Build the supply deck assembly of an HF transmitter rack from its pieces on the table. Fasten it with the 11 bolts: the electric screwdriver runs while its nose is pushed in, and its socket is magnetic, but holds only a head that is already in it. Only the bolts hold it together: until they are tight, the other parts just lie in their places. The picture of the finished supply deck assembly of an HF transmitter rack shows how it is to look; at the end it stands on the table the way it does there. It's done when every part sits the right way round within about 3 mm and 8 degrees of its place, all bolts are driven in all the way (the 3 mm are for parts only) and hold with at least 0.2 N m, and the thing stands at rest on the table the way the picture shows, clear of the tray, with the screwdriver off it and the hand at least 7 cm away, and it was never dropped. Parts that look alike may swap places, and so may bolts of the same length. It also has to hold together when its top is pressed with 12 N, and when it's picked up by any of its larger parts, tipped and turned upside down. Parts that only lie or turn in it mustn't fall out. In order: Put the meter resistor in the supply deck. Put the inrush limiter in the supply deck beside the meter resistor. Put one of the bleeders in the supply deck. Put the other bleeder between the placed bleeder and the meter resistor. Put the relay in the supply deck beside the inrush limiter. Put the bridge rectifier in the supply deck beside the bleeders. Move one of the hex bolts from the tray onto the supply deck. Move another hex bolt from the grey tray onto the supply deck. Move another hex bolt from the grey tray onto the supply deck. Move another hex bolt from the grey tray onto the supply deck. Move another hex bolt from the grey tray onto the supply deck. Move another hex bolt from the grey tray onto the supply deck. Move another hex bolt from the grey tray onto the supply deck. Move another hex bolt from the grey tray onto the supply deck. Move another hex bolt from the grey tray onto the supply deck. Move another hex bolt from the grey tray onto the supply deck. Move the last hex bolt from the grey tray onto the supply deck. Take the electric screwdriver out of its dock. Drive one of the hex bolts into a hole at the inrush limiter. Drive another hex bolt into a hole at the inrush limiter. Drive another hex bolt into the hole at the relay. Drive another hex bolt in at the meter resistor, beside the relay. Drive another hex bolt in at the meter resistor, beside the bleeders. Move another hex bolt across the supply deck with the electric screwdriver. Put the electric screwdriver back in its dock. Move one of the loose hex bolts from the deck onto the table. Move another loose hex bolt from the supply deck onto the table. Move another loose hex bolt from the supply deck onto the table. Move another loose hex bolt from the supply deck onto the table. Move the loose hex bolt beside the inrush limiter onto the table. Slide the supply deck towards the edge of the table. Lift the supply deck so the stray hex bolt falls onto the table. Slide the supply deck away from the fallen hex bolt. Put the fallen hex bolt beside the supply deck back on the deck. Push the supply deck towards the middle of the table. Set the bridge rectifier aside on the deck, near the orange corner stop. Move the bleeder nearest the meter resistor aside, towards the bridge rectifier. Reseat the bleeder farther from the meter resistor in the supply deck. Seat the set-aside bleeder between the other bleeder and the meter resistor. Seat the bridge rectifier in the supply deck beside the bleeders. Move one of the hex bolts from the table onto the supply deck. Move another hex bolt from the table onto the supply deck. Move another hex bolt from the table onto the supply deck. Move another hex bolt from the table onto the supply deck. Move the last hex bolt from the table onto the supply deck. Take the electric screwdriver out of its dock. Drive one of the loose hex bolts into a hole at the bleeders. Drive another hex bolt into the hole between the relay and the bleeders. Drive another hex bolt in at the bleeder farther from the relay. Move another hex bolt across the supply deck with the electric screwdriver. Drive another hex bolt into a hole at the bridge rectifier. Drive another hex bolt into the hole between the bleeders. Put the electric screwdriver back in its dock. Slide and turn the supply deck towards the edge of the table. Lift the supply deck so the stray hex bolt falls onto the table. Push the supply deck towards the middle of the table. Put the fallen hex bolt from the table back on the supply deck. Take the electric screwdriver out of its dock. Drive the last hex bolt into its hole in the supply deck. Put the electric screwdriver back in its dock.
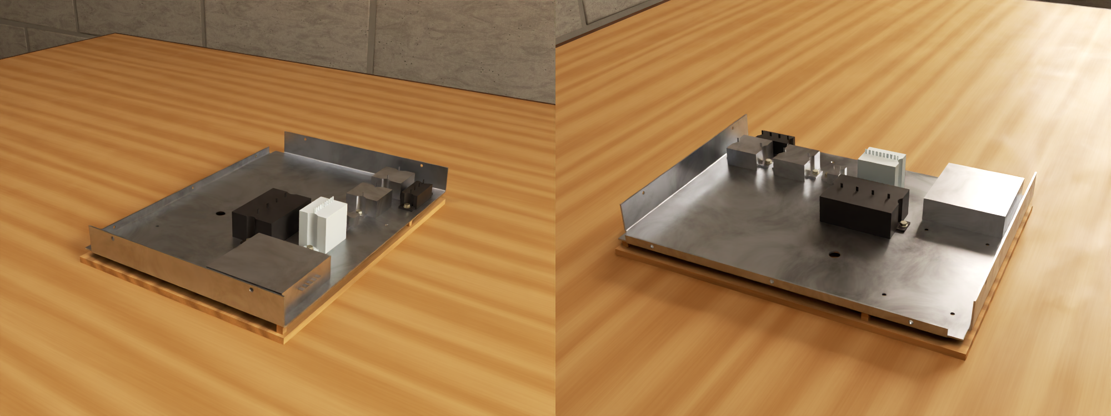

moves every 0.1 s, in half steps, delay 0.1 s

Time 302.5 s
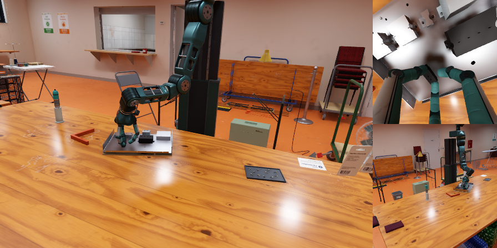C520 R436617502500600501559500419028t500473652i513508648m478513651e495552531

R500476500t500508498m511495496
R497464500500502500500m511495496
R492458499500506500500m511495496
R480458501500516500500t500509497m510495496
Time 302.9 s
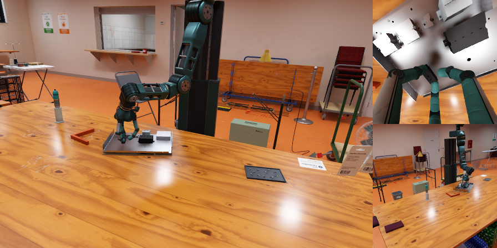C520 R435612502500600501558500419028t500473652i513508648m479512651e495552531

R467466504502530499500m510495496
R451476504502544499500m510495496
R439486504500556500500m510495496
R431492505498564501500m510495496
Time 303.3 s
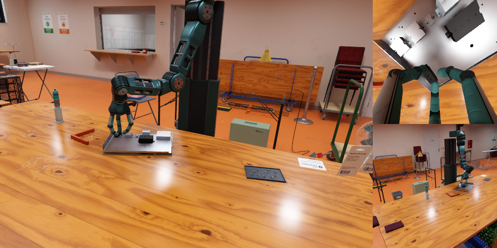C520 R428605502501600501536500407028t500473652i513508648m479512651e488549527

R430494506495568504500m510495496
R434494505491570505500m510495496
R441496505488570507500m510495496
R449496504486570509500m510495496
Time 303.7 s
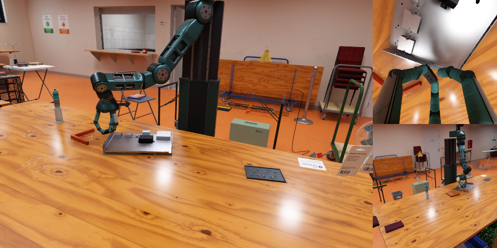C520 R413604503497600496487496401028t500473652i513508648m479512651e471539522

R457498505485570507500m510495496
R463498505485570507500m510496496
R470500507487570506500m510496496
R475500508488572505500m511496496
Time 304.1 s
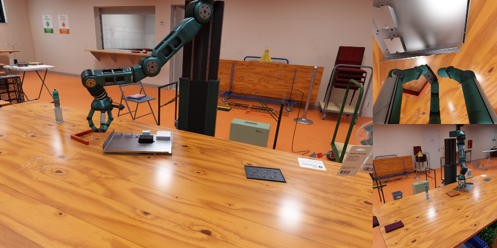C520 R404604504488599490441485421028t500473652i513508648m479512651e460531523

R482500510490572503500m511496496
R486500514492572499500m511496496
R493500516493572498500m511496496
R496500517495570497500m511496496
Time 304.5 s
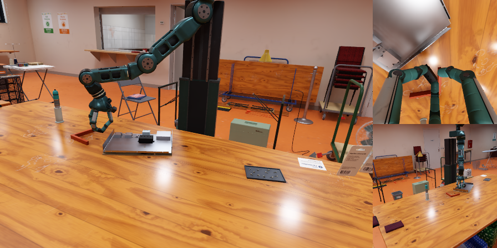C520 R401604507482598492410480462028t500474652i513508648m479512651e456528526

R501500517495570494500m511496496
R504500517495572491500m511496496
R510500518495572491500m511496496
R513500518497570490500m511496496
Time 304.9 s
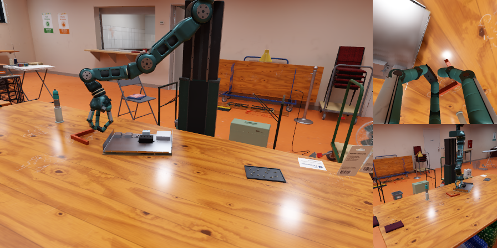C520 R401604510484599498402484514028t500474652i513508648m479512651e455529531

R514500520495570488500m511496496
R515500521495570488500m511496496
R518500522495570488500m511496496
R522500523495572488500m511496496
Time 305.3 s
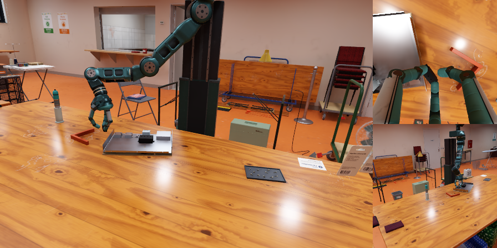C520 R404604514492600501421492560028t500474652i513508648m479512651e458533536

R523498525495572491500m511496496
R522498526495572494500m511496496
R520498527496572495500m511496496
R521500529497572497500m511496496
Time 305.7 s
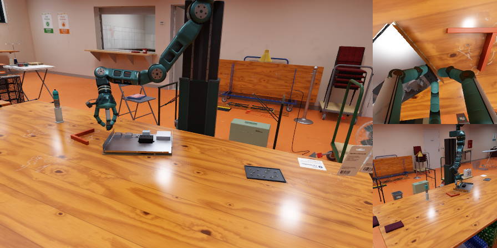C520 R409604519498600500462499592028t500474652i513508648m479512651e467541542

R521502532499570498500m511496496
R522504536500572500500m511496496
R524504535502572499500m511496496
R527502535502572499500m511496496
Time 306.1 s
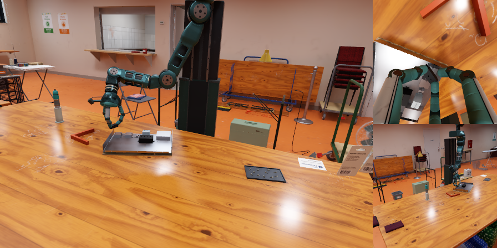C520 R413604526500600500513500599028t500474652i513508648m479512651e480548547

R527502535503572500500m511497496
R525504534503570500500m511497496
R523504531501566502500m511497496
R519502526500558500500m511497496
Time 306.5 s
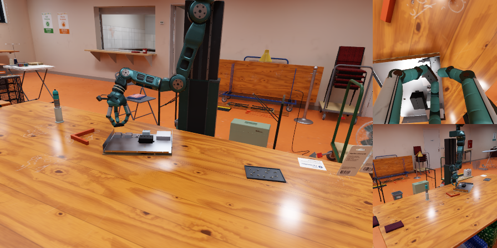C520 R419605533500600501561499579028t500474652i513508648m479512651e493553548

R517502520500548500500m511497496
R510502512500534503500m511497496
R505502506500520503500m511497496
Rm511497496
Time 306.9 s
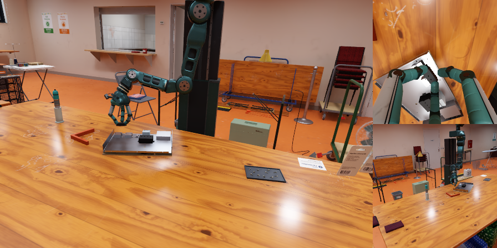C520 R421605537499600500582500557028t500474652i513508648m479512651e501555548

Rm511497496
R500500500502500499500m511497496
Rm511497496
R500500500500500500500m511497496
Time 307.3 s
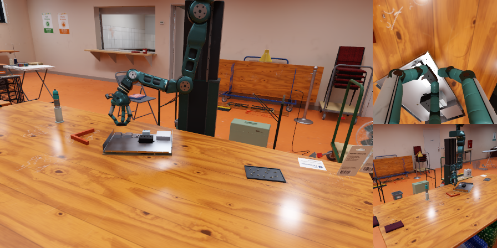C520 R421605537500600501584500555028t500474652i513508648m479512651e502555548

Rm511497496
Rm511497496
Rm511497496
Rm511497496
Rm511497496
Rm511497496
Rm511497496
Rm511497496
Rm511497496
Rm511497496
Rm511498496
Rm511498496
Rm511498496
R500502500m511498497
R502506499m511498497
R500514497m511498496
R502524496500502500500m512497496
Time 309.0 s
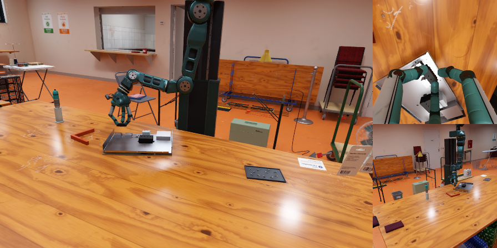C520 R422606537500600500584500555028t500474652i513508648m478512652e502555548

R502532496m512498496
R503538497m512498496
R503534497m512498496
R502526499500502500500m512498496
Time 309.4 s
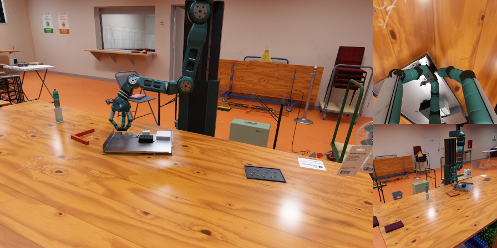C520 R422613536500600501584500554028t500474652i513508648m479512652e503555548

R500516500m512498496
R500508500m512498496
R500504500m512498496
Rm512498496
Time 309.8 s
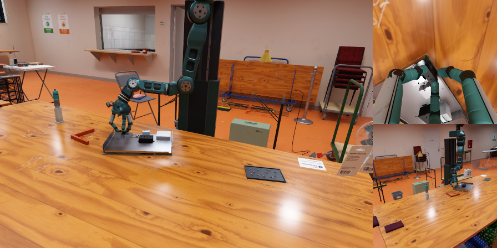C520 R422616536500600501585500553028t500474652i513508648m479512652e503555548

Rm512498496
Rm512498496
Rm512498496
Rm512498496
Rm512498496
Rm512498496
Rm512498496
Rt499508497m512498496
Rt499508497m512498496
Rt499508497m512498496
Rt499508497m512498496
Rt499508497m512499496
R500502500t499508497m512499496
R500504500t499508497m512499496
R500506500t499508497m512499496
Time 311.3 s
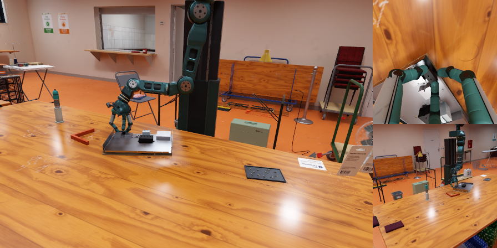C520 R422617536500600501585500553028t500474652i513508648m479512652e503555548

R499506498t499508497m512499496
R502504499m512499496
R503504500m512499496
R505504503m512499496
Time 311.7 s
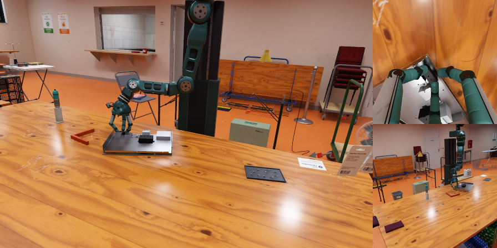C520 R422617536499600500585500553028t500474652i513508648m478512652e503555548

R504504505m512499496
R502504506m512499496
R498504504m512499496
R497504503t499507497m512499496
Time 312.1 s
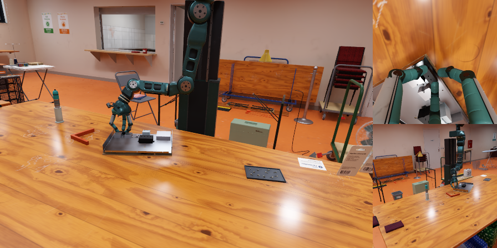C520 R422617537499600500585500553028t500474652i513508648m479512651e503555548

R496504498t499507497m512499496
R496504495t499508497m512499496
R498502494m512499496
R499500496t499507498i498499499m513499496
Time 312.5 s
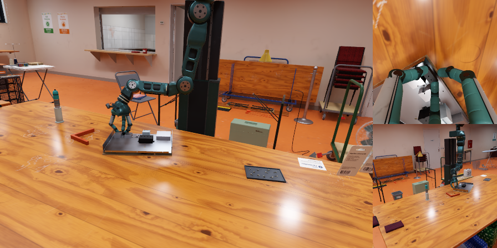C520 R421618536500600501585500553026t500476651i513508648m480512651e502555548

R502500496t499507498m512500496
R505500496t499507498m512500496
R504500499500500500500t499507498m512500496
R504500502t499507498m512500497
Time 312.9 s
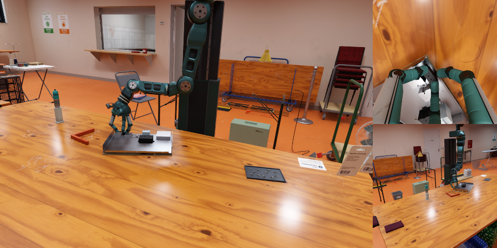C520 R422618536500600501585500553024t500475652i512507648m480511651e503555548

R500502503t499507498m512499496
R500502503t499507498m513499496
Rt499507497m511500496
R502502499t499507497m513499495
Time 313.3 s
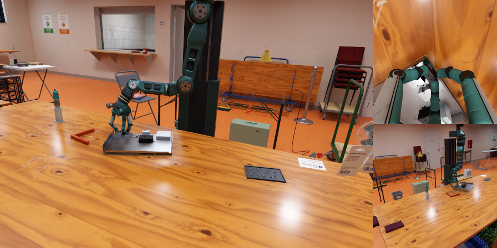C520 R422618537500600501585500553024t500475652i512507648m481511651e502555548

Rt499507497m513499495
Rm511500496
Rt499507498m511500497
Rt499507498m511500497
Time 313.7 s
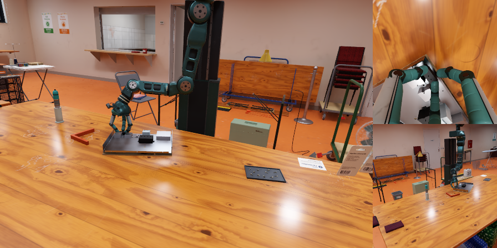C520 R422618536500600501585500553024t500475652i512507648m481511651e503555548

Rm511500496
Rm511500496
Rt499508497m511500496
Rt499508497m511500496
Rt499508497m511500496
Rm511500496
Rm511500496
Rm511500496
Rm511500496
Rt500504499m506500498
Rt500501500m501500500
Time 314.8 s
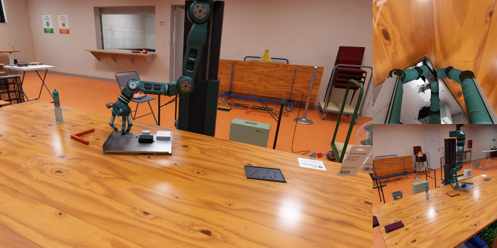C520 R422618536500600501585500553024t500475652i512507648m481511651e503555548

Rt500499500i501500500m499500500
R501500502t500498500i502501500m499501500
R500498503t500499500i501500500m499500500
R500496503i501501500m499501500
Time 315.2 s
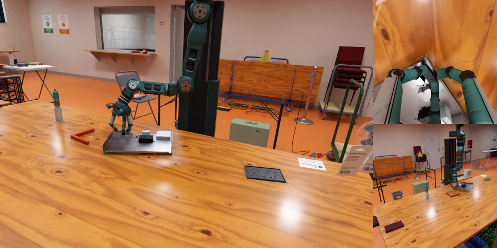C520 R422618537500600501585500553027t500473652i513507648m480512651e503555548

R500496503t500497500i503502501m497502500
hold
R498496501
R497494500i506504502m498501501
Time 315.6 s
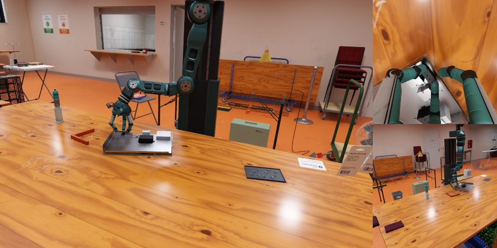C520 R422617537500600501585500553033t500470652i515509648m477513651e503555548

R497488500i508505503m497502501
R499476498i508505503
R500466497i506503502
R500462497
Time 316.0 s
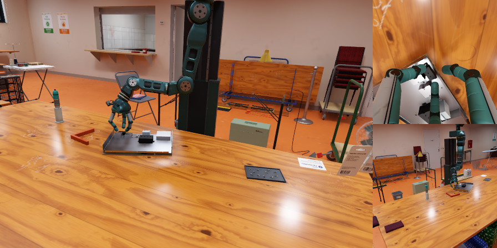C520 R422614537500600501585500553041t500470652i523513651m475515652e503555548

R500466500i502501501
R500472500
R500482500
hold
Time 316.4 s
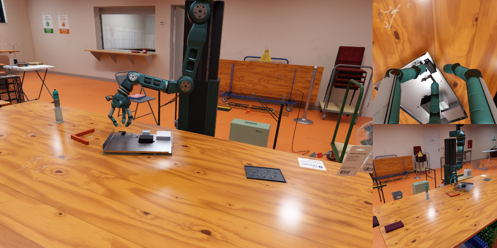C520 R422607537500600501585500553043t500470652i526515652m474515652e503555548

Ri501500500
hold
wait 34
R500498500500498500500
R499496498502490499500
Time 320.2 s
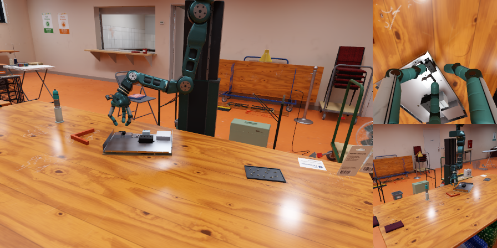C520 R422606537500600501584500554044t500470652i526515653m474515652e502555548

R500494497502480499500t500495500i504502500m495503500
R501494494503468497500t500489500i509505500m490506500
R499492493503456497500t500485500i513507500m487508500
R500486490503442497500t500484500i515509500m485509500
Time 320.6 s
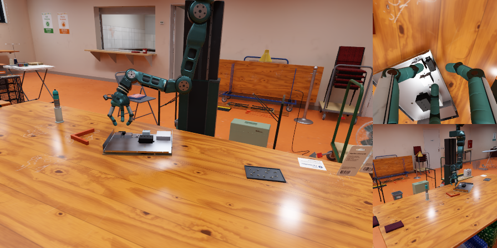C520 R422605536501600503574498568058t500462652i532519653m468519652e500555548

R500482487504434499500t500483500i516509500m485509500
R498484486504430502500t500483500i516509500m484509500
R496486483505430506500t500483500i516509500m484509500
R499488483505430509500t500485500i516509500m484509500
